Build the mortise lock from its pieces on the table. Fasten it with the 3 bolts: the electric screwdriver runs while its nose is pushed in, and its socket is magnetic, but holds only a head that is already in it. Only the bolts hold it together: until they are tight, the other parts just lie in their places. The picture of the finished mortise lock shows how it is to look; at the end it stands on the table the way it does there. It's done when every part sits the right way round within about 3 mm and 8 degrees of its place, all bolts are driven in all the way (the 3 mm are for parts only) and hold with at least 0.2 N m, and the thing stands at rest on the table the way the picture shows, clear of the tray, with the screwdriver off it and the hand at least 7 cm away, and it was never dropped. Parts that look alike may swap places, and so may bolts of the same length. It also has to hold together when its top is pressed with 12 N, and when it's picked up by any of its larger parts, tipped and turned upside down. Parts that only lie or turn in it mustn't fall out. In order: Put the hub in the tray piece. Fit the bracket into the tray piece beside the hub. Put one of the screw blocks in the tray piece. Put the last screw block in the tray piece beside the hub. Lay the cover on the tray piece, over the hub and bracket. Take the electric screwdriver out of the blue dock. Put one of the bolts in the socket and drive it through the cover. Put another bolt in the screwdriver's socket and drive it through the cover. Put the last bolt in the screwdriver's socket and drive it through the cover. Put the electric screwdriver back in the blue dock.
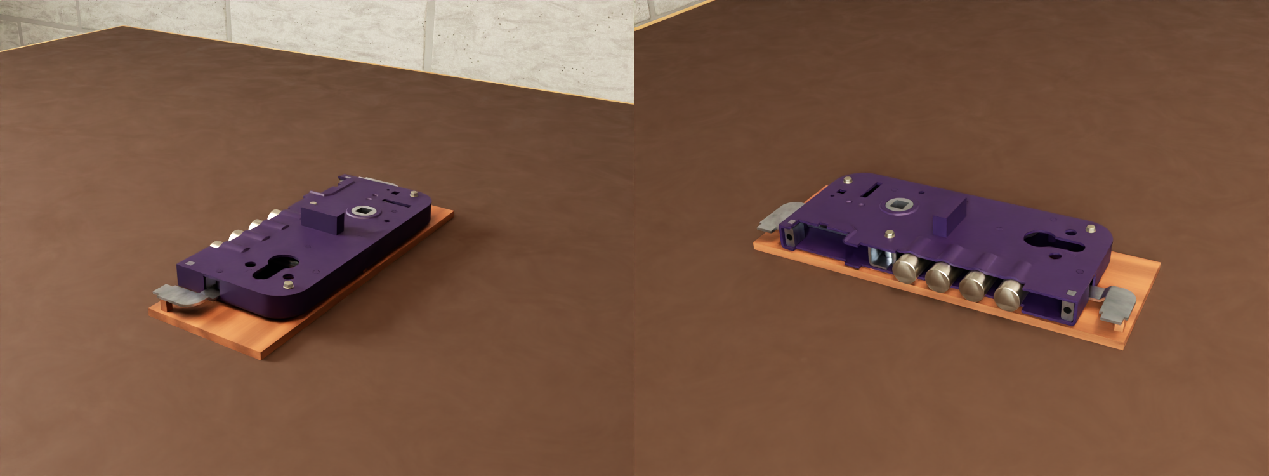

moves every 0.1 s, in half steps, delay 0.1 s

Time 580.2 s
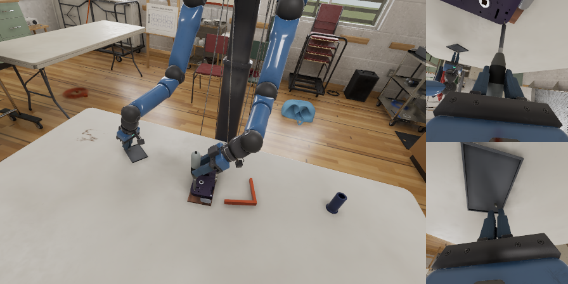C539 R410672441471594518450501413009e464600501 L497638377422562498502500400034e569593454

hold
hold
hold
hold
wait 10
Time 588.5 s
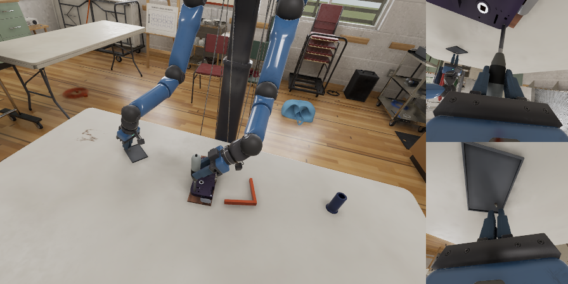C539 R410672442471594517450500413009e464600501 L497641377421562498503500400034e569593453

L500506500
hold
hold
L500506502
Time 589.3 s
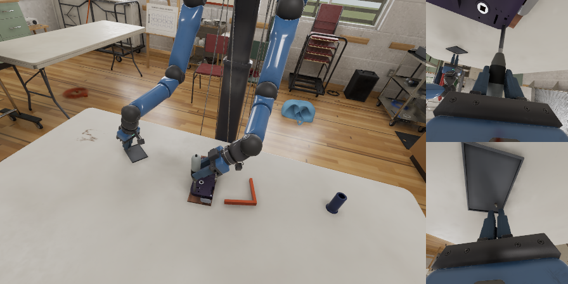C539 R410672442471594517450500413009e464600501 L497642377421562498503500400034e569593453

hold
hold
hold
L500508500
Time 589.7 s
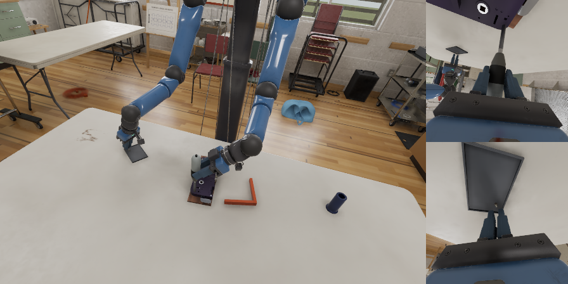C539 R410672442471594517450500413009e464600501 L497642377421562498503500400034e569593453

hold
L500508502
hold
hold
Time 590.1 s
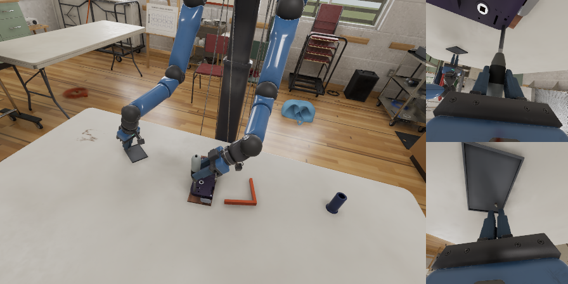C539 R410672442471594517450500413009e464600501 L497642377421562498502500400034e569593453

hold
hold
hold
hold
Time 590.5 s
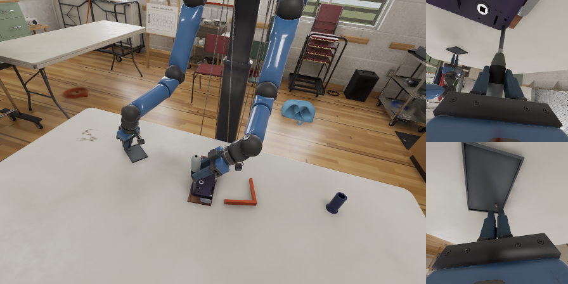C539 R410672442471594517450500413009e464600501 L497642377421562498503500400034e569593453

hold
hold
hold
hold
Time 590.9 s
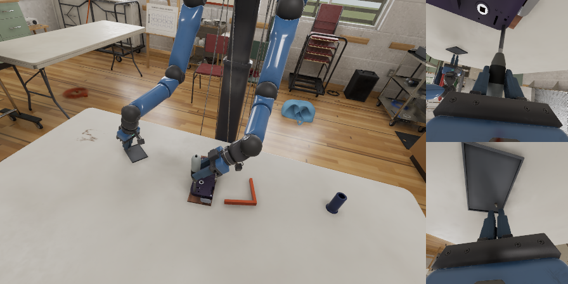C539 R410672442471594517450500413009e464600501 L497642377421562498503500400034e569593453

hold
hold
hold
hold
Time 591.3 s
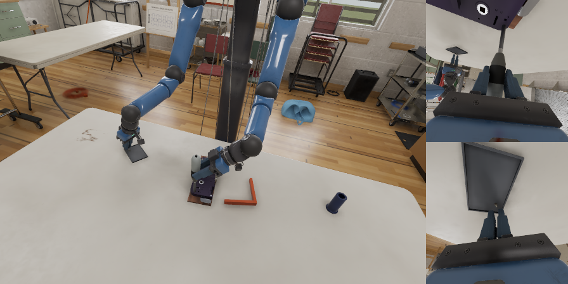C539 R410672442471594518450500413009e464600501 L497642377421562498503500400034e569593453

hold
hold
L502506500
hold
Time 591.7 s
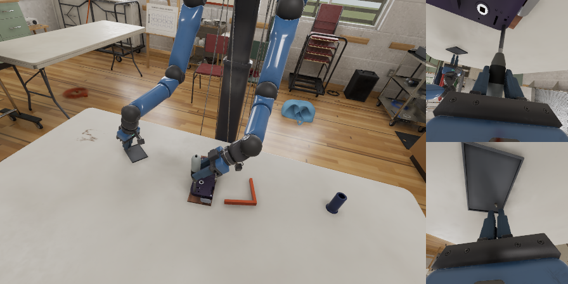C539 R410672442471594517450500413009e464600501 L497642377421562498502500400034e569593453

L500508500
hold
L500508502500500498500
hold
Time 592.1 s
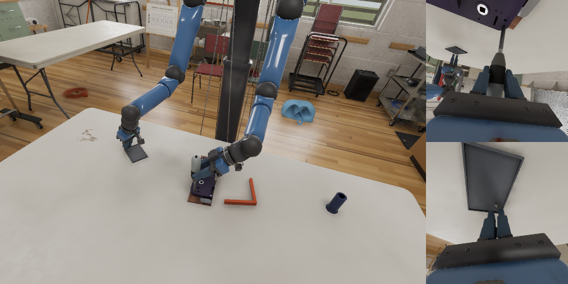C539 R410672442471594517450500413009e464600501 L497642377421562498503500400034e569593453

hold
hold
hold
hold
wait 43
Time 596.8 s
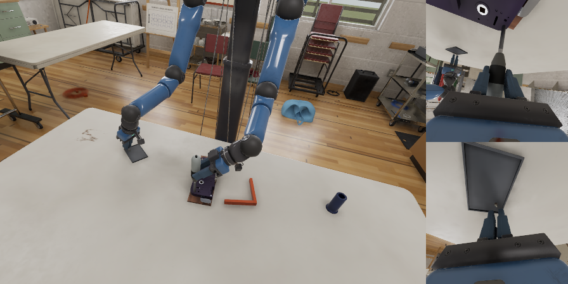C539 R410672442471594517450500413009e464600501 L497642377421562498503500400034e569593453

hold
hold
hold
hold
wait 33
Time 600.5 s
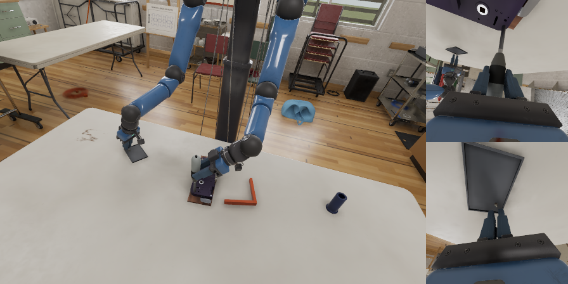C539 R410672442471594517450500413009e464600501 L497642377421562498503500400034e569593453

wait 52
R500504500500498500500 L502504502
R500512498500494500500 L502498502
R500516498500494500500 L500494502
R500512498500496500500 L500490500
R500506500 L500476500
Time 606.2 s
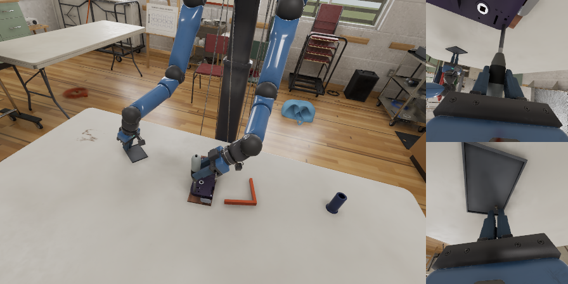C539 R410674441470594517452501412009e464600501 L497642377422562498503500400034e569593454

R500504502 L502460502
R500506502 L502460504
L498466502
L496476501
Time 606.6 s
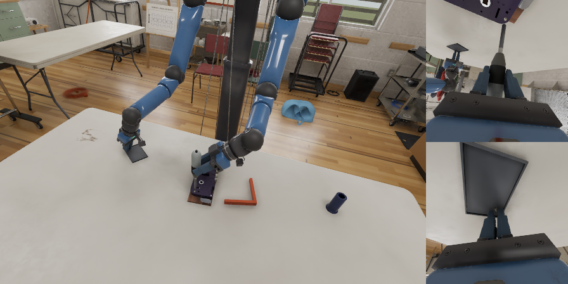C539 R410675441470594516453500412009e464600500 L497636378422563498503500400034e569594454

hold
hold
L500496500
R502504502500500500491
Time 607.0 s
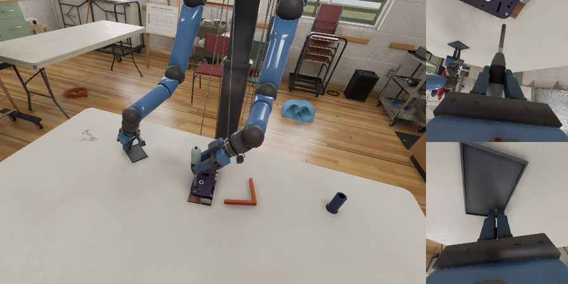C539 R410675441470594516453500412009e464600500 L497633378422563498503500400034e569594455

hold
hold
R500504502
hold
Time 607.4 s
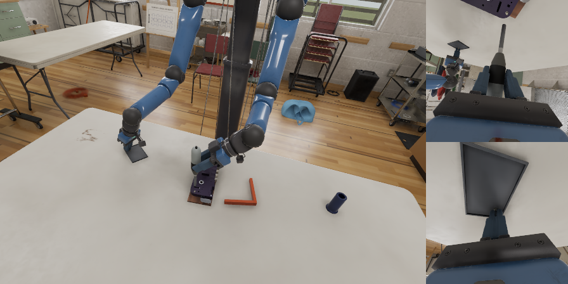C539 R410675441469594516453500412002e464600500 L497633378422563498503500400034e569594455

hold
L500498500
hold
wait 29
R500492502 L497498510502494504500
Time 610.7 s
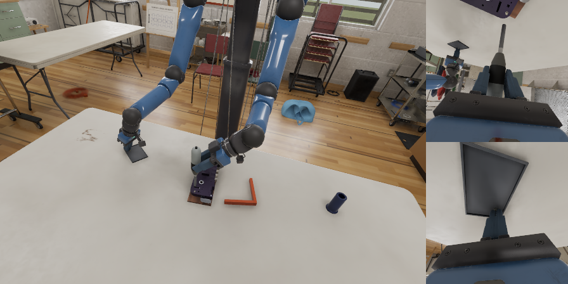C539 R410675441470594516453500412002e464600500 L497633378422562498503500400034e569594455

R502472502 L491498527509486509500
R522466497495502495500 L487498542514478512500
R549478490486504486500 L488494548516474516500
R568490483479506478500 L488494552516474516500
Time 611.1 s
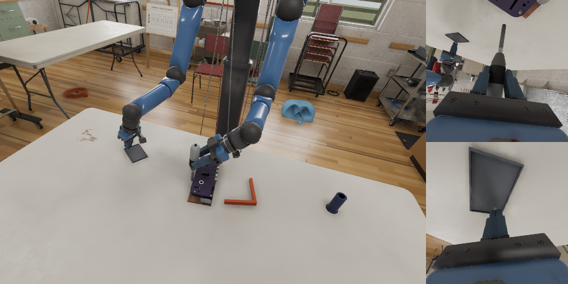C539 R414671440473595514452499412002e466601502 L495633384419558492515509402034e571598462

R580498478477508475500 L489492554516474516500
R583502473475510475500 L487494552518472518500
R585502473474508473500 L486496550518472518500
R587500473474508473500 L486498550516472516500
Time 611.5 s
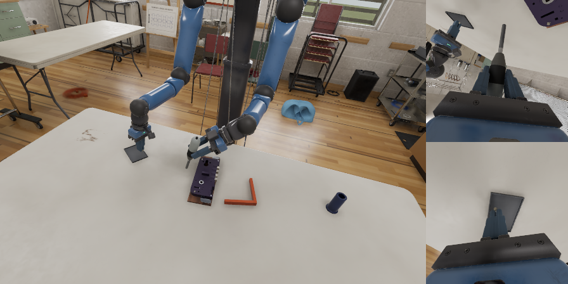C539 R431670435491600497446493416002e470604508 L492632395415549482534525409034e575606477

R587498473474508473500 L486498550516474516500
R585496473474508473500 L486498548516474516500
R585496473474510473500 L487500542516472516500
R584496475475510475500 L488504536514478514500
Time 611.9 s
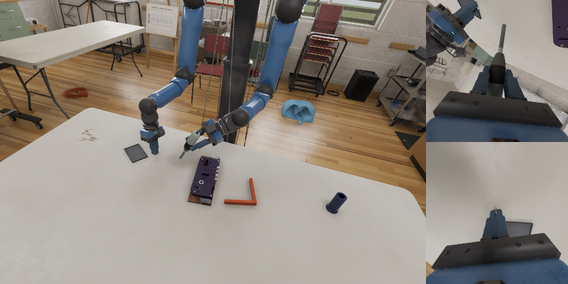C539 R448669430508598480440489421002e475607515 L489632405414543471546539420034e579609491

R580494476475508475500 L486510534509488509500
R566494479479506478500 L485518526504494503500
R547496486484504486500 L486526516
R527498492491502491500 L489520507
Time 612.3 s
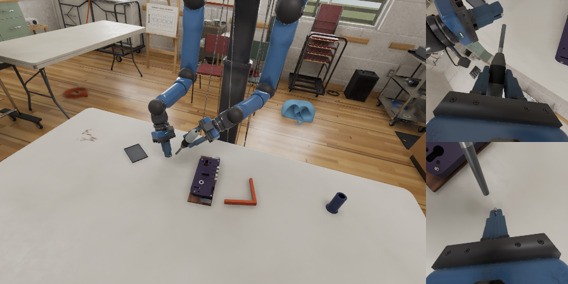C539 R466668424523589462433486427002e479609522 L486635412416540464553548430034e583610498

L496508502
R502498500 L500500502
R500498500
hold
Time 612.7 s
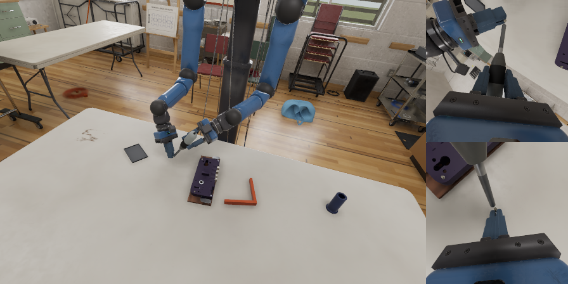C539 R468668423526588459432487428002e479609523 L485638413416540464552548430034e582610498

hold
L500498500
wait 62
R504494501
R508488501
R510488501
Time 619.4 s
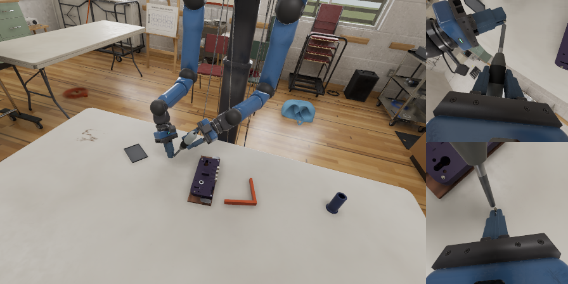C539 R468668423526588459432486428002e479609523 L485638413416540464552548430034e582610498

R508488499500500498500
R504490499
R502492500
R502494500
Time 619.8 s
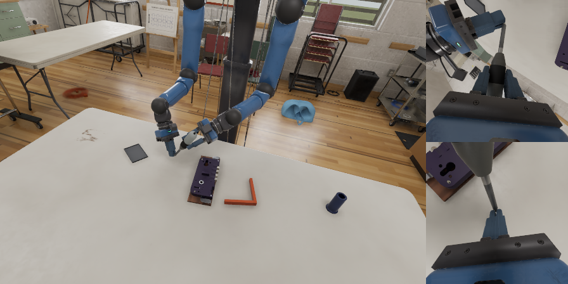C539 R470665423526587459432487428002e480609523 L485638413416540464552548430034e582610498

R500494502500500500500
R498494500
R500496498
R501498496
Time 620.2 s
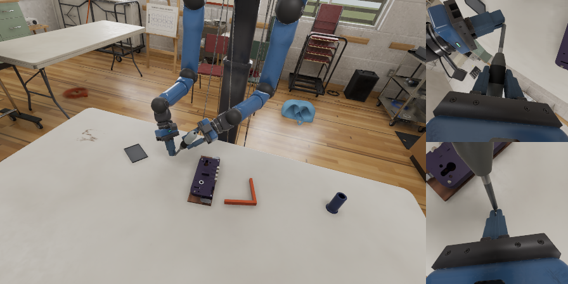C539 R470665423526588460432487428002e480609523 L485637413415539464552548430034e582610498

R503498494
R503498496
R506498499
R504496503
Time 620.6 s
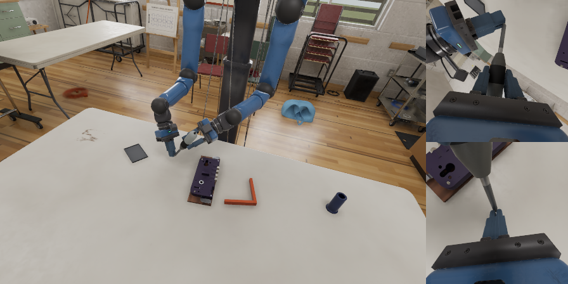C539 R470665423526588460432487428002e480609523 L485637413416539464553547429034e582610498

R503494506
R501494504
R498494502
R498494500
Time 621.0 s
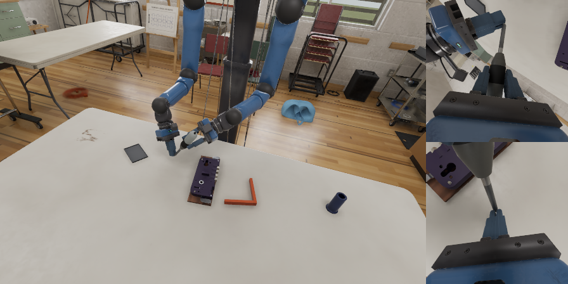C539 R470665423525588460431487428002e480609524 L485637413415540464552548430034e582610498

R498494498 L500500500498500500500
R500496498504492498500 L500502500494508503500
R502498498509480493500 L500502502489520505500
R504498498513472490500 L498502502485526506500
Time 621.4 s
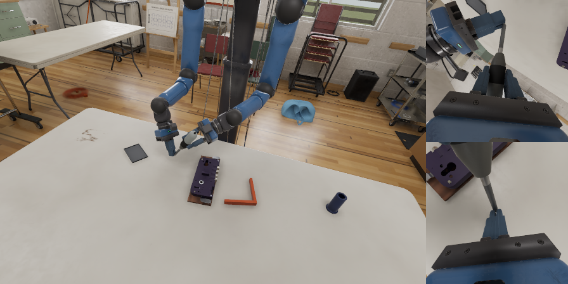C539 R470665423527588461433488427002e479609522 L485637413414537466550548428034e582610498

R502496498513472490500 L498500500485528506500
R502496498513472490500 L498498500487530506500
R500496500515472492500 L498498500487528506500
R500496500515472492500 L498498502485528508500
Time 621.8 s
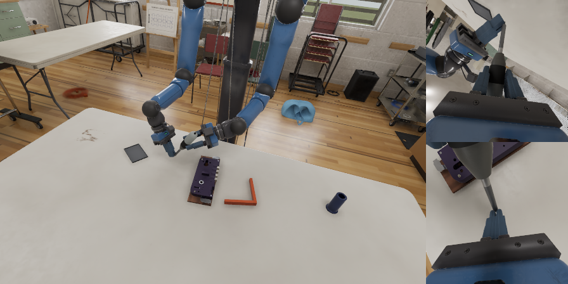C539 R470665423540589477450501414002e474606511 L485637413406529481530541414034e580610493

R502496500513470490500 L498498502485528508500
R502496500515470490500 L498498502485528508500
R502496500515472492500 L498498502485528508500
R502498500509480495500 L498498500489520505500
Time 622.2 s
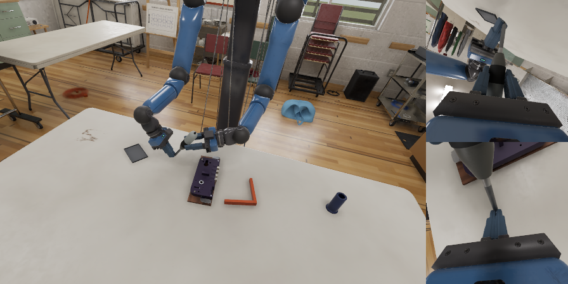C539 R470664422548588497470513405001e469600498 L485637413402522499509532406034e577608485

L498498500
hold
hold
hold
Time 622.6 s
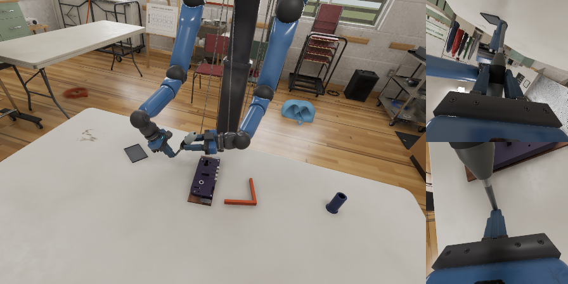C539 R470664422550586505479518404000e468597493 L484637413402520507499528404034e576607480

R502498502
hold
hold
R502500502500500498514
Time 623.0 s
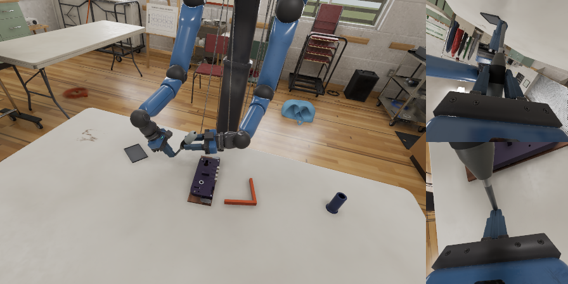C539 R470664422550587505479518404000e468597493 L485637414402520506499528404034e576607480

hold
hold
hold
R500502502
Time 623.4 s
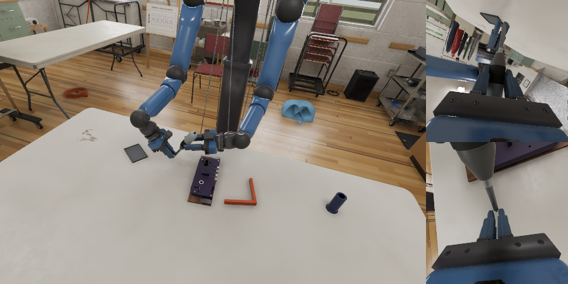C539 R470664422550586505479518404014e468597493 L484637413402520506500528404034e576607480

R497508504
R493514505
R491516505
R493514505
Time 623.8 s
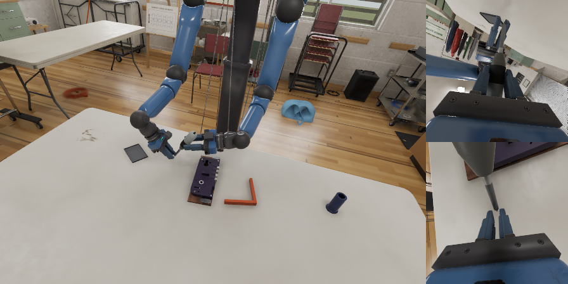C539 R470666423551586505479518404014e467597493 L484637413402520506500528404034e576607480

R497508504
R498502502
hold
hold
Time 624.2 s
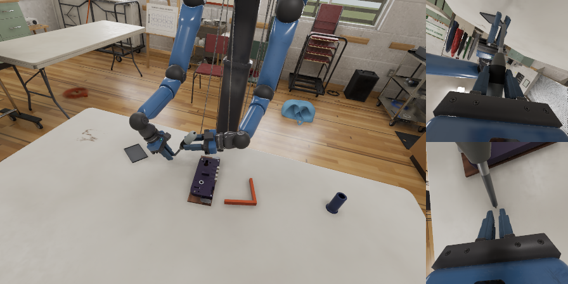C539 R468668423551586505479518404014e467596493 L484637413402520506500528404034e576607480

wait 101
R498494500 L504492499
R492482499 L513482492
R490474499 L524476485498504496500
R500476502 L535478477490512487500
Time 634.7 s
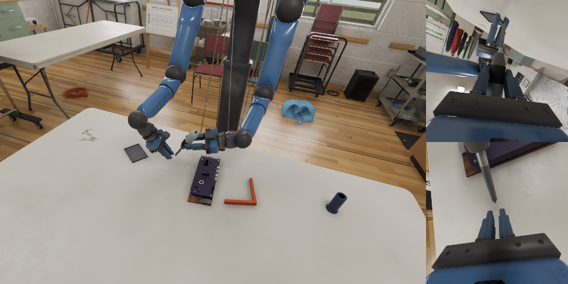C539 R467666423551586505479518404014e466596493 L486635412402521506499527404034e576607480

R510484503 L545484470484518482500
L548488468481520480500
L548488466481520480500
L548486466481518478500
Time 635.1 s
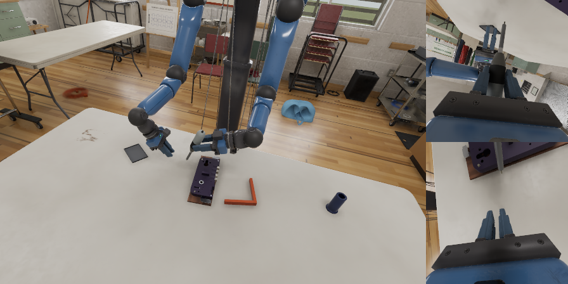C539 R468663423551586505479518404014e467597494 L496632406408535516490517402034e576605473

L548488466481518478500
R500498502 L548488466481520480500
L546490468483520480500
L541498471483520480500
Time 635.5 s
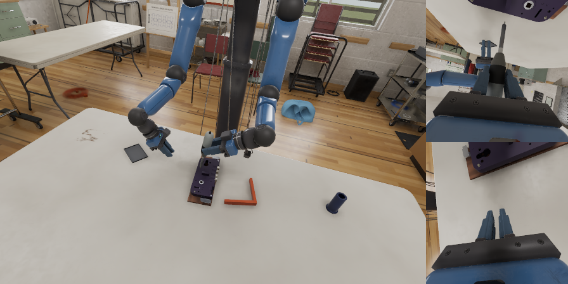C539 R468663423551586505479518404014e467597494 L505630399416550521479507402034e576600464

L533506476484516484500
L524516483491508491500
L515526488
L507530495
